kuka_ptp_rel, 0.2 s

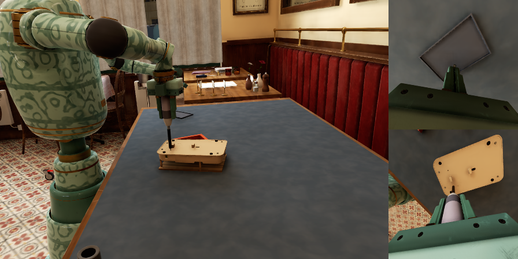R joints 88 43 -99 116 107 -94 33, 405 -164 192, 0 2 -100, 94 -35 0, 33. L joints 15 59 -22 79 87 -90 -156, 388 520 36, 0 0 -100, -7 -100 0, 2. Torso joints 374. Base. Camera 474 -1170 465, 2 95 -31, 100 -4 -6

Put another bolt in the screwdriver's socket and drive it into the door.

R: PTP_REL {A1 0.00, A2 -0.05, A3 0.03, A4 -0.19, A5 0.04, A6 -0.01, A7 -0.14}
R: GRIP(23.5)
L: PTP_REL {A1 -0.02, A2 0.00, A3 0.01, A4 -0.03, A5 0.01, A6 0.03, A7 -0.05}
L: GRIP(0.0)
